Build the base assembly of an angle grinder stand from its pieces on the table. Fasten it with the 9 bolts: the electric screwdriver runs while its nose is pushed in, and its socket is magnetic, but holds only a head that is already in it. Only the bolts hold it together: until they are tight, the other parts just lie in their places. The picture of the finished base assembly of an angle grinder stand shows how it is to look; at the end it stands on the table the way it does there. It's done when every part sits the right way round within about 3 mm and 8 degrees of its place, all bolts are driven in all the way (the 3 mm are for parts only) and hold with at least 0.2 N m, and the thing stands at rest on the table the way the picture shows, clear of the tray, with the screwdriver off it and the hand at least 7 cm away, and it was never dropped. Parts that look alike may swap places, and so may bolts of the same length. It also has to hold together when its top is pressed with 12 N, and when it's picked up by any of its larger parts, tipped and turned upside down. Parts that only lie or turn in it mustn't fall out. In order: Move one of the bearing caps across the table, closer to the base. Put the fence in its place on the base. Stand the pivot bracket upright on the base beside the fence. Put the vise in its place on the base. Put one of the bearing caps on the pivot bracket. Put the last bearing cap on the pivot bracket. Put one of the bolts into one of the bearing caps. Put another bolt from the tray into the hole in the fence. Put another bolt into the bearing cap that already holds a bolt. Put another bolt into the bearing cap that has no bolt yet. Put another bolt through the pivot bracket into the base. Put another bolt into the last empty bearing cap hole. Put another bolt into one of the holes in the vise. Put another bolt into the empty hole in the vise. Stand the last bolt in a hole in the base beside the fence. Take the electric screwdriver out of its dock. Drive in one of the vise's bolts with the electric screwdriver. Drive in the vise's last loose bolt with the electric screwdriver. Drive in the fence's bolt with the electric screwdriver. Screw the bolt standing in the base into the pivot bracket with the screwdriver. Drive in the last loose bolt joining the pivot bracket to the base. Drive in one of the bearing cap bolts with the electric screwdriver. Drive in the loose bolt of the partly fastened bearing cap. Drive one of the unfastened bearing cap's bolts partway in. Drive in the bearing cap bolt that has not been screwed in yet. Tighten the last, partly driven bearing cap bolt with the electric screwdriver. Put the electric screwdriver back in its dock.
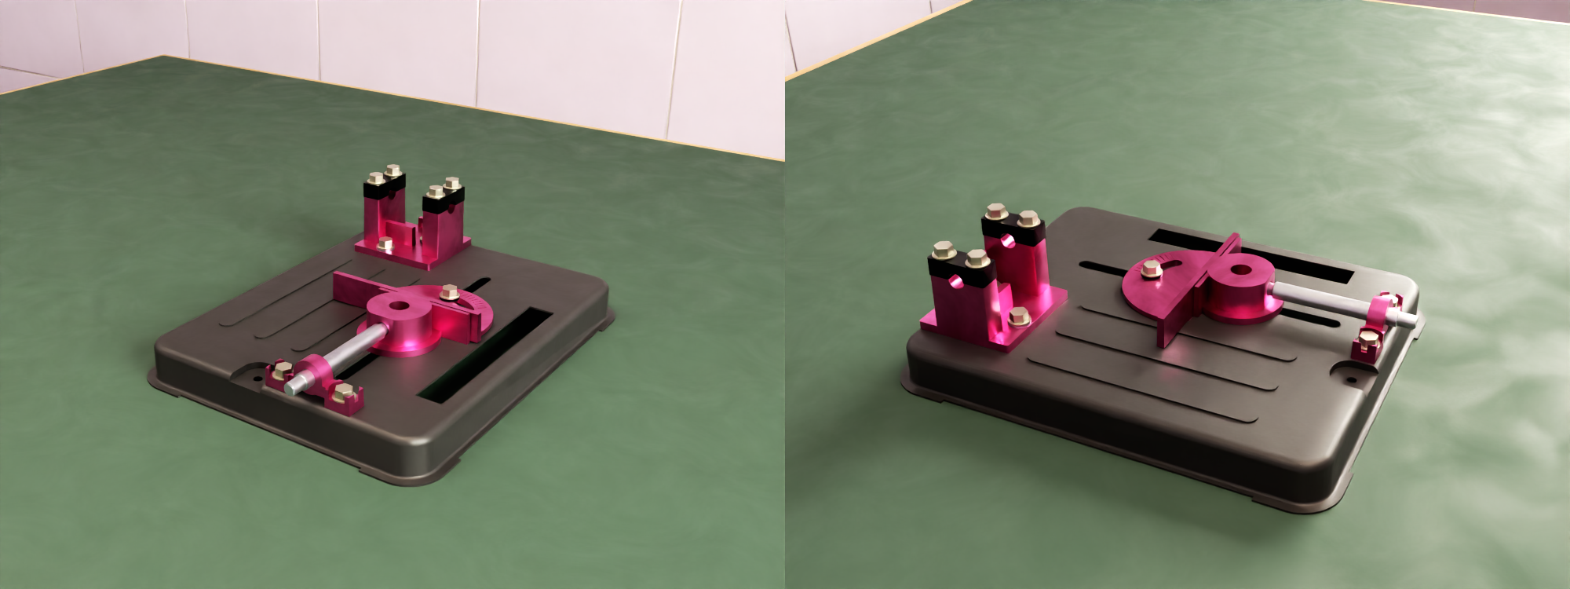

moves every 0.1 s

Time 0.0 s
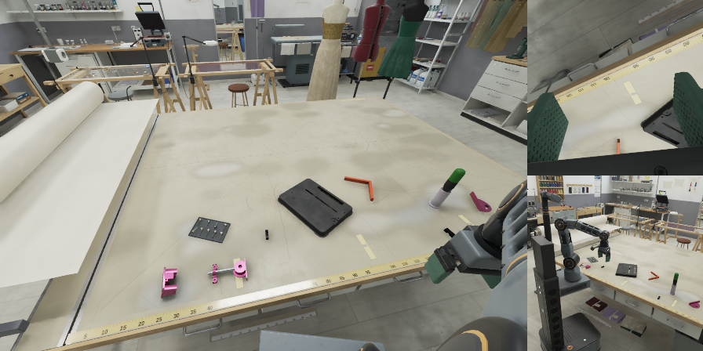C539 R598605298500600500400500510094e533540246

hold
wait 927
R500502502
R499510508500502500500
R499519515500505500500
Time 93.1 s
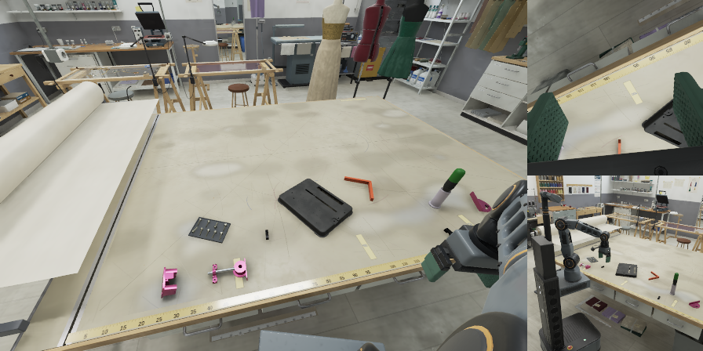C539 R598608301500600500401500512094e534540247

R498528524500507500500
R498533530500509500500
R497538534500510500500
R497540536501510500500
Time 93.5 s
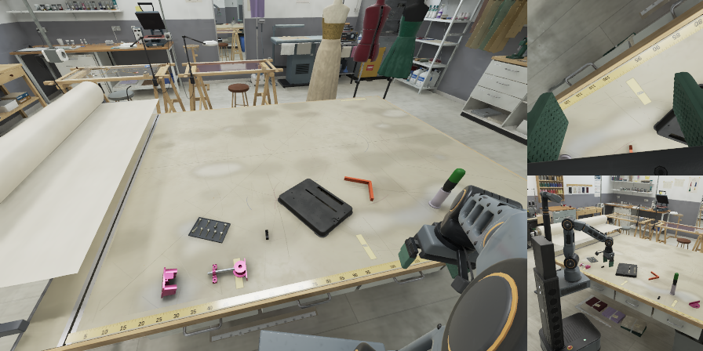C539 R597622313500600499403500525094e544538254

R497540536501510500500
R497541536501510500500
R498541535500510500500
R498540534501510500500
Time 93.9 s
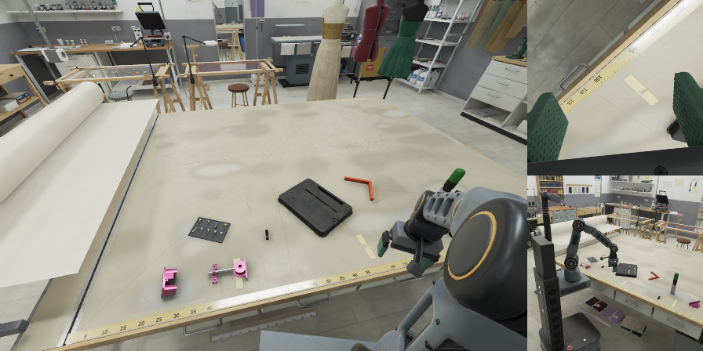C539 R596640328500600499408500539094e555540269

R498540534501510500500
R497537532501509500500
R498531527501508500500
R499523520501506500500
